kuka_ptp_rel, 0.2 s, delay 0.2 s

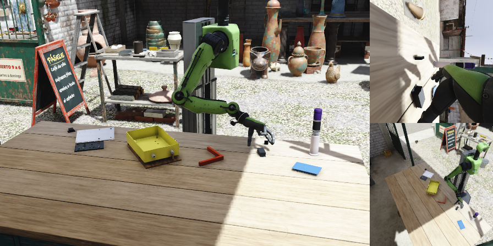R joints -21 38 114 -34 -21, 450 -370 809, 49 -60 -63, 79 61 3, 96, tips 15 -12 123, 23 105 124, 6 106 125, -10 40 66. Torso joints 691. Base. Camera 1070 -1986 1590, -51 78 -37, 84 54 -3

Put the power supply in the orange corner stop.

PTP_REL {A1 -0.31, A2 1.84, A3 1.88, A4 -1.58, A5 1.86}
GRIP(82.9)
SET_thumb({thumb_x 0.1, thumb_y 10.7, thumb_z 1.1})
SET_index({index_x 0.3, index_y -14.0, index_z 1.1})
SET_middle({middle_x -0.1, middle_y -12.1, middle_z 0.2})
